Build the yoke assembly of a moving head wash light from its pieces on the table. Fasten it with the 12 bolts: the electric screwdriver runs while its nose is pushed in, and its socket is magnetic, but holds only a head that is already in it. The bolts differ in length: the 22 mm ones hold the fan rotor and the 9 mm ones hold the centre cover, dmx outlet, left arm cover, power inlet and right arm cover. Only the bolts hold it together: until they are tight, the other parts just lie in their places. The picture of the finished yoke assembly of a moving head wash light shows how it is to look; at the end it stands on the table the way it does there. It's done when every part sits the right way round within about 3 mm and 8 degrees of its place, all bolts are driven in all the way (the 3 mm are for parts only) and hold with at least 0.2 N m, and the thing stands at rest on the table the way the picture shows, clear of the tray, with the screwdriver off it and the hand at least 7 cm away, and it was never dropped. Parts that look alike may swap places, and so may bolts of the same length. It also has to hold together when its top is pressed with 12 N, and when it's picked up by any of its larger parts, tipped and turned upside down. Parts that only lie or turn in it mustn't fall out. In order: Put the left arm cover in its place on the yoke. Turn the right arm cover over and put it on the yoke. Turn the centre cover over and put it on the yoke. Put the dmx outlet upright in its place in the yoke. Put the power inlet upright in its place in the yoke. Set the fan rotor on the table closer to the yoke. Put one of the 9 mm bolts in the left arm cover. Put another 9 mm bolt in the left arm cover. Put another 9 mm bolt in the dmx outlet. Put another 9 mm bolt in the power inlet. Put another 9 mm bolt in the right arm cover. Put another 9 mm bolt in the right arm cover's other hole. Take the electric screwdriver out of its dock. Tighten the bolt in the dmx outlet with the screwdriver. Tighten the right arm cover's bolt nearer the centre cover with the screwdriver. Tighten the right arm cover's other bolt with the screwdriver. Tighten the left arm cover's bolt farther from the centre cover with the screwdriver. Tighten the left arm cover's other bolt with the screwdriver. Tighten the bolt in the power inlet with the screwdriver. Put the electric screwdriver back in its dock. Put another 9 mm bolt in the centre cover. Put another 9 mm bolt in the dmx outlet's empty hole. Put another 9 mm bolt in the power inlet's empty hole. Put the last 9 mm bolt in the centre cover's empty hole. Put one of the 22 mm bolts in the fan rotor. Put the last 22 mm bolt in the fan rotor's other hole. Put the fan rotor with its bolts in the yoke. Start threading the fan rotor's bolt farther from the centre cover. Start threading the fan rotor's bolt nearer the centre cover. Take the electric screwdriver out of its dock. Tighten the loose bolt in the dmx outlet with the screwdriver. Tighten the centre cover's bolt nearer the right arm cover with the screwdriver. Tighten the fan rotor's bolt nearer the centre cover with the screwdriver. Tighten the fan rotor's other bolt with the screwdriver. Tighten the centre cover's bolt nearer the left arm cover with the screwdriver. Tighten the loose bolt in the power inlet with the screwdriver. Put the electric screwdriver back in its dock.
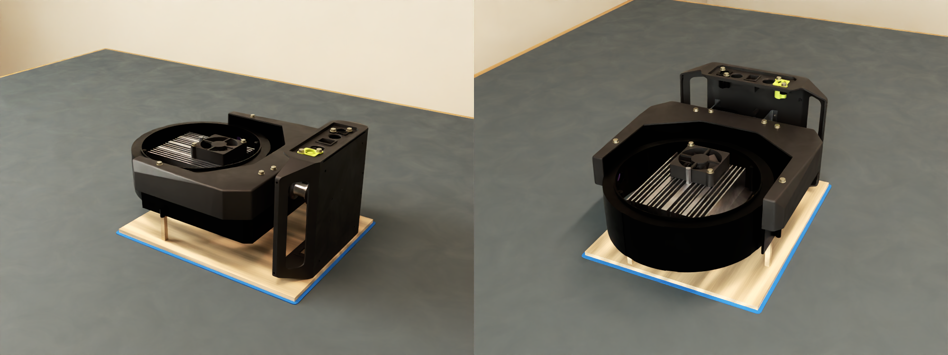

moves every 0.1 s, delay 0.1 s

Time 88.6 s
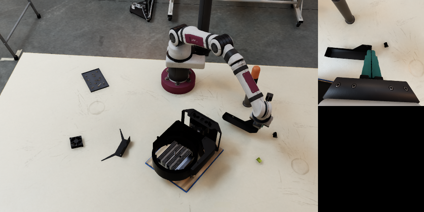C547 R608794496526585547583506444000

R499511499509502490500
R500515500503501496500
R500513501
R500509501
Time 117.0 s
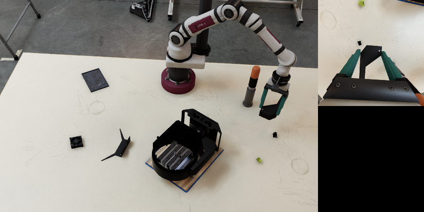C547 R614784510491598485422502562064

R468483490502530500500
R468484490502530500500
R468485491502530499500
R468485491502530499500
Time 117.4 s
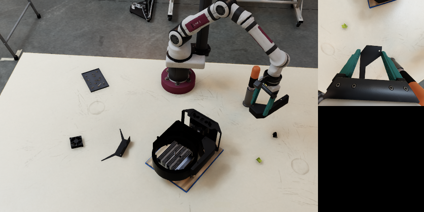C547 R601777506488599493456501590064

R468485490502530500500
R468486490501530500500
R469486490501530500500
R469486490501530500500
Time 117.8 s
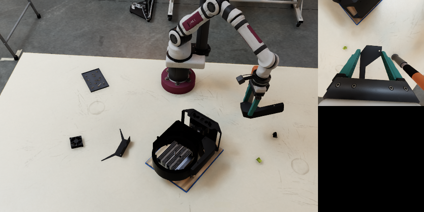C547 R590771502488599500492499600064

R469487489500530500500
R468488490500530500500
R467488490500530500500
R466489490500530500500
